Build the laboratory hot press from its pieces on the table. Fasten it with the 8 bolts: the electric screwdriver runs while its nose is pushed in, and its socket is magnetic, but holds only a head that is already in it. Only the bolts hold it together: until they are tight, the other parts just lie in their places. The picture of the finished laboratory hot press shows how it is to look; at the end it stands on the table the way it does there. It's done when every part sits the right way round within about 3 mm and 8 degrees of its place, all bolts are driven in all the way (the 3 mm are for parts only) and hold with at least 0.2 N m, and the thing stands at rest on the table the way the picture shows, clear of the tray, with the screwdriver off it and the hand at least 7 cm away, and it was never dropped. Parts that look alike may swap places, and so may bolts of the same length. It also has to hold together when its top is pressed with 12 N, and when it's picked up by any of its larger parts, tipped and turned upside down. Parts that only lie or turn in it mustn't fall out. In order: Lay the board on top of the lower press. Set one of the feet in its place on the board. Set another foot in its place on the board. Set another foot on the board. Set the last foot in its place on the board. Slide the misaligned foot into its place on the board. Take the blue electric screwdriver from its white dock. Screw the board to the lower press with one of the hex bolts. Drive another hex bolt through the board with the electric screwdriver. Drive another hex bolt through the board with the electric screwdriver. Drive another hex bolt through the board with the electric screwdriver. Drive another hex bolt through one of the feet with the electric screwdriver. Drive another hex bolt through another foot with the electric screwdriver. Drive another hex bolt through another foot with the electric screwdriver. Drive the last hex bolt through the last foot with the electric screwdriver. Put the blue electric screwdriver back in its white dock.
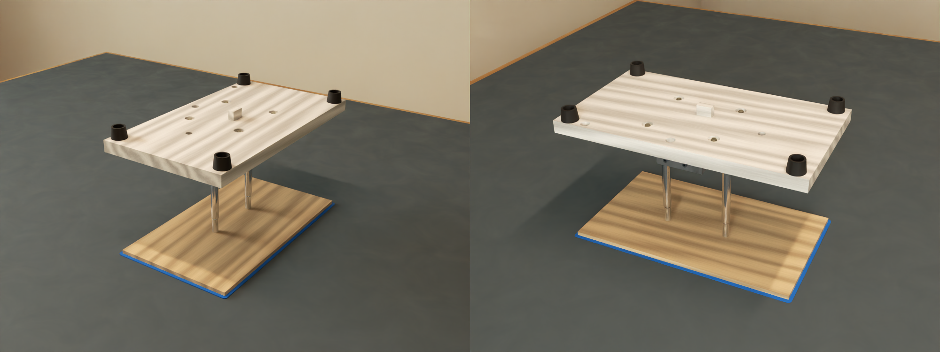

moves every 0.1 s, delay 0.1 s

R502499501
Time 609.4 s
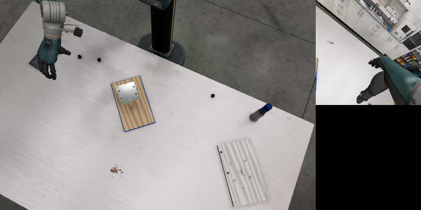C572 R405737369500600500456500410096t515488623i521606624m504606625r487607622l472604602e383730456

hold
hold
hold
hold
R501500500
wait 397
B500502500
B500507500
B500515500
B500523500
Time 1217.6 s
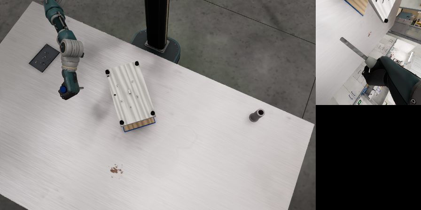C572 R392767346423545455561535429000t535564602i520537568m505537568r491533563l478531561e382744458

R453520514509515498500
R454521517509515498500e495498505
R456521519508515498500
R458521521508515498500
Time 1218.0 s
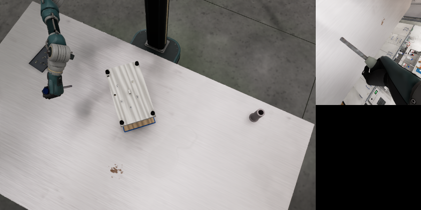C572 R371777353417551479546543422000t535564602i520537568m505537568r491532563l478531561e380744460

R459521523508516498500l499510487
R459520525508516498500r498509491
R459518527508516498500
R460516529508516497500
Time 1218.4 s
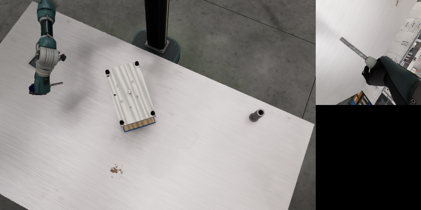C572 R353786364416554504529551419000t535564602i520537568m505537568r490532563l478531560e379745462

R462516530508516497500i500508491
R464516532508517497500
R466516535508517497500e498498503
R468515539508517497500
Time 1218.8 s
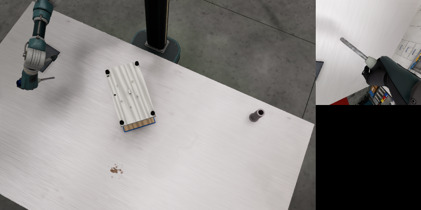C572 R338793379423556530512559421000t535564602i520538568m505537568r490532563l478531560e378745463

R469513543508517497500
R471513545508518496500r499509491
R473513545507518496500
R476513545507518496500i501507490
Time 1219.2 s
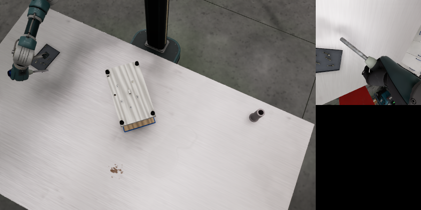C572 R325799398436555554496568427000t535564602i520538568m505537568r490532563l478531560e376745467

R478512547508519495500r500509492l499511488
R482511548508519495500
R485511550508519495500
R486511552507519495500
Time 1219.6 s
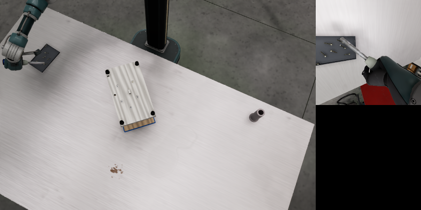C572 R318805419458551575482577438000t535564602i520538568m505537568r491533563l478531561e375746469

R489512551507519495500
R493513548507519495500r499509491
R497512540506516495500
R499511533504513496500
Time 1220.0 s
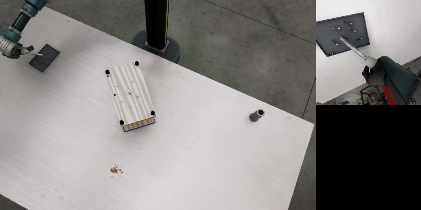C572 R315810439483545588474584452000t535564602i520538568m505537568r491533563l478531561e375747471

R501509525503509497500
R501507517502507498500
R502503508
hold
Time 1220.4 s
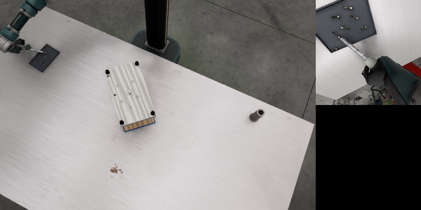C572 R314814446494542591472586458000t535564602i520538568m505537568r491533563l478531561e376748469

R503498502
hold
hold
R502498501499500500500i501507490
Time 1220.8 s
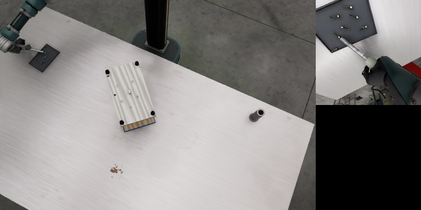C572 R315814446494542590472586458000t535564602i520538568m505537568r491533563l478531561e376748470

hold
hold
Rr498509491
hold
hold
hold
hold
Rr499509491
hold
hold
hold
hold
hold
Rl500511487
Rr500509491
hold
hold
hold
hold
hold
hold
Rm499506489
Rr499509492l499510487
hold
Rm500506489
hold
Rr498509491
hold
hold
hold
hold
hold
Rm501506489
Rr499509491
Rl499511488
hold
hold
Rm500506489r500509492
hold
hold
hold
hold
hold
Rr499509491
hold
hold
hold
Ri500507490
hold
hold
Rr498509491
hold
hold
hold
Ri501507490m500506489
hold
hold
Rr499509491
hold
Rl500511487
hold
Rr500509492
hold
hold
hold
hold
Rr499509491
hold
hold
hold
Rl499510488
hold
hold
hold
hold
Rr498509491
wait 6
Rr499509491
hold
hold
hold
hold
R503500504499501500500r500509492
R505503507498503500500
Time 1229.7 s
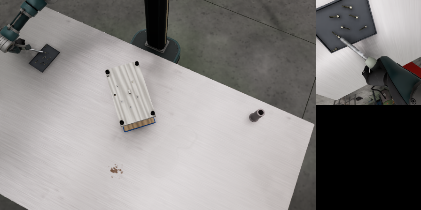C572 R315814446494542590472586458000t535564602i520538568m505537568r491532563l478531561e375748471

R505505508498503500500
R504505504
R504503502499501500500
R505501501r499509491
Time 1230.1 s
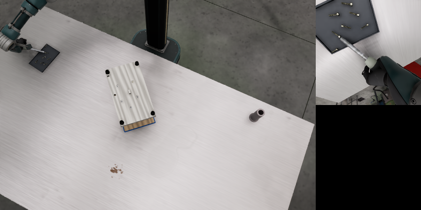C572 R316817448497544590471585457000t535564602i520537568m505537568r491533563l478531561e375749473

R505500502l499510487
R505499502500501501500
R506499501
R506499501
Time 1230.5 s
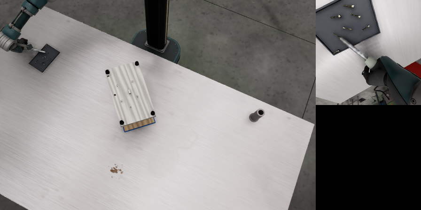C572 R317817448498544590470585457000t535564602i520537568m505537568r491532563l478531560e374750475

R507499501e499498501
R508498502500501501500
R510498504500503501500
R512499507500504501500
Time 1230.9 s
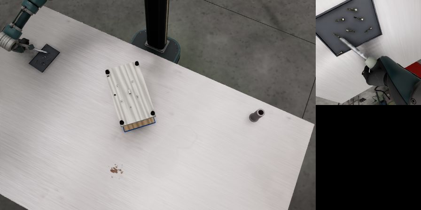C572 R320817449499544590470585458000t535564602i520537568m505537568r491532563l478531560e373750478

R515499509500505501500
R517499511500507501500
R518499511500508501500i501508491l500511488
R517499510501508500500r498509492
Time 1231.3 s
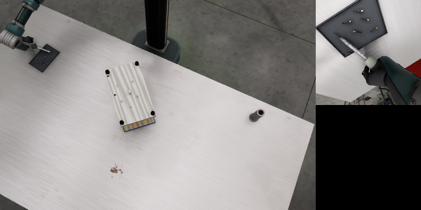C572 R326817453507544589466585460000t535564602i520537568m505537568r491532563l478531560e371751486

R515499507501506500500
R512499504500504501500
R509499503500503501500
R507499503
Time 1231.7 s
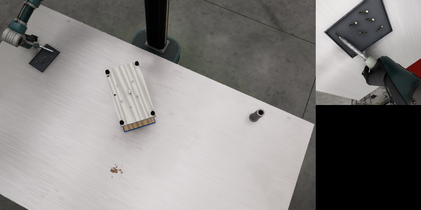C572 R331817455513544589463585463000t535564602i520538568m505537568r490533563l478531561e370752490

R505499501
Rr499509491
hold
hold
hold
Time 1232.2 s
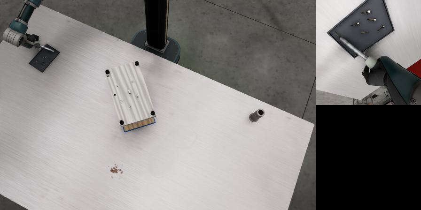C572 R332817455514544589463586464000t535564602i520538568m505537568r490533563l478531561e370752490

R502499501
Rr500509491l499510487
hold
hold
hold
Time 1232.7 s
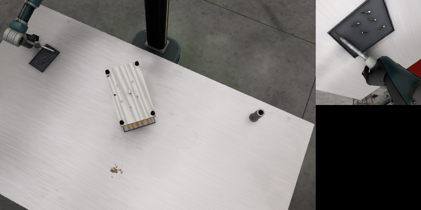C572 R332817455514544589463586463000t535564602i520538568m505537568r491533563l478531560e370752491

hold
hold
hold
Rr499509492
hold
hold
hold
hold
Rl500511487
hold
hold
Rr498509491
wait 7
Rr499509492
hold
hold
Rl499510487
hold
Rr500509491
hold
hold
hold
hold
hold
hold
R502499501500501501500
R505499503500505501500m501506489r499509492
R508499505500507501500
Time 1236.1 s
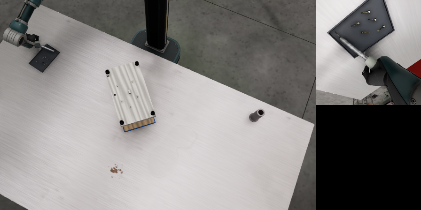C572 R333817455515544589463586464000t535564602i520538568m505537568r491533563l478531560e370752491

R507499503500505501500
R504499498500501501500
R498499491501495501500i501507490m500506489
R493499485501489501500r498509491
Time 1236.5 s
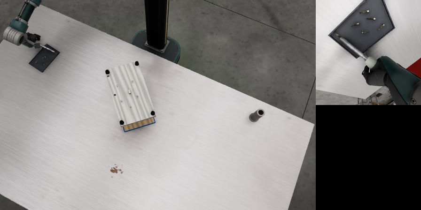C572 R334817455519544588461585465000t535564602i520538568m506537568r491533563l478531560e371752490

R492499482500486501500
R493499482500485501500
R495499483500485501500
R496499484500485501500
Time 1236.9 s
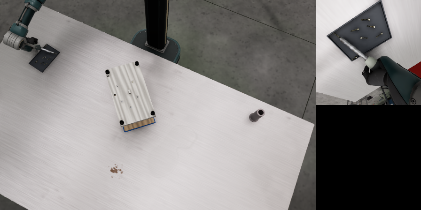C572 R330817449502543590469586459000t535564602i520537568m506537568r490532563l478531560e372752484

R499500485499485501500
R501500486499485501500r499509492
R502499487500487501500
R503498489500489501500m500506489
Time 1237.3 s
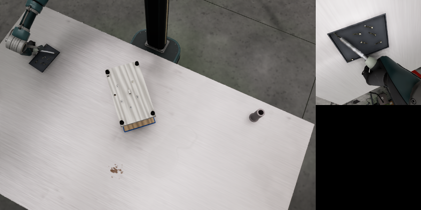C572 R328817443484544588478586453000t535564602i520537568m506537568r490532563l478531560e373752481

R502499494
hold
R501499501500499501500
Rr500509492
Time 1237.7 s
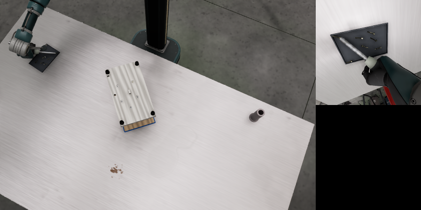C572 R328817440478544587481586452000t535564602i520537568m506537568r490532563l478531560e373752481

R501499501
Ri500508491
hold
hold
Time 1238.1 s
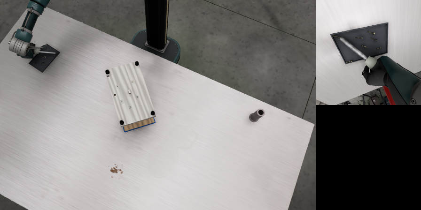C572 R328817440477544587481586452000t535564602i520537568m506537568r491533563l478531560e373752481

hold
Rl500511488
hold
Ri501508491r499509491
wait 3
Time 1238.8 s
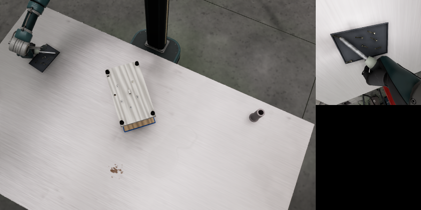C572 R328817440477544587481586452000t535564602i520538568m505537568r491533563l478531561e373752481

hold
hold
Rr498509492
hold
hold
Rl499510487
hold
Rr499509491
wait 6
Rr500509491
hold
hold
hold
hold
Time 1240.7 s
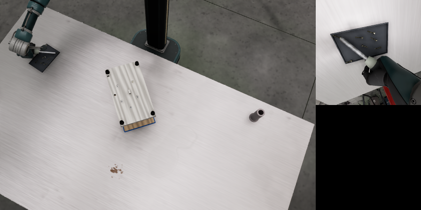C572 R328817440477544587481586452000t535564602i520538568m505537568r491533563l478531561e373752481

Ri501507491
hold
hold
Rr499509492
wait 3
Rl500511487
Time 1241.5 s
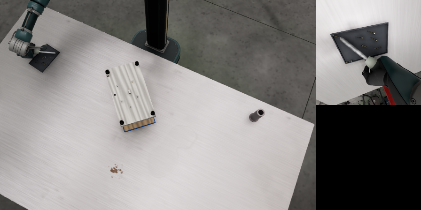C572 R328817440477544587481586452000t535564602i520537568m505537568r491533563l478531561e373752481

hold
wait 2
R501502499496497499500
R500507497490493496500r498509491
R499507495486490496500
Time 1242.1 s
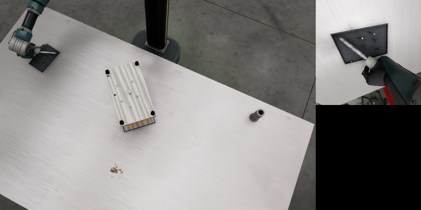C572 R327818439475550583486583446000t535564602i520537568m505537568r491533563l478531561e372752484

R499505494485489498500
R501502492485489501500e492497525
R502500492485489502500
R502499492484489502500l499510487
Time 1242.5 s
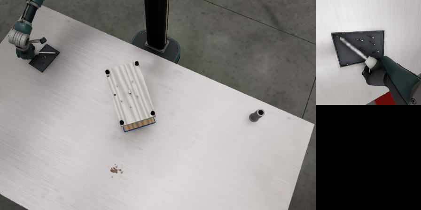C572 R326820435465566566496570428000t535564602i520537568m505537568r490532563l478531561e369751494

R502499492484488502500r499509492
R502499492484488502500
R503499492485488501500
R503500491485488500500m499506489
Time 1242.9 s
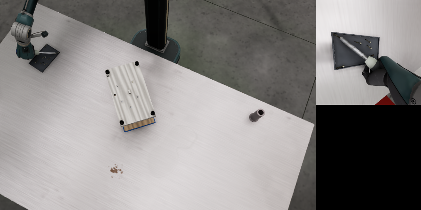C572 R326821431456578544508552415000t535564602i520538568m505537568r490532563l478531560e368750505

R503500491485487499500i501507490
R503500491486487498500r500509492
R503501491486487497500m500506489
R503503491486488496500
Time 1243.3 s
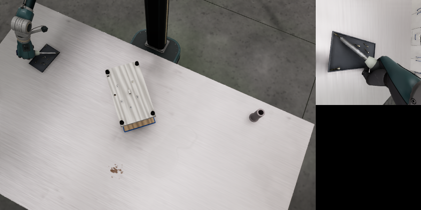C572 R326822425454586520524534409000t535564602i520538568m505537568r491533563l478531560e367749511

R503504493486490495500
R503503494487491495500
R503502495487491495500
R504500495486490497500
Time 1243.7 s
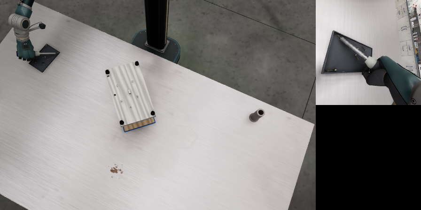C572 R327823421460592498538515409000t535564602i520537568m505537568r491533563l478531560e368751514

R504498495485490498500r499509492
R504498496485491498500m501506489
R505499495486491497500
R505499495486491496500
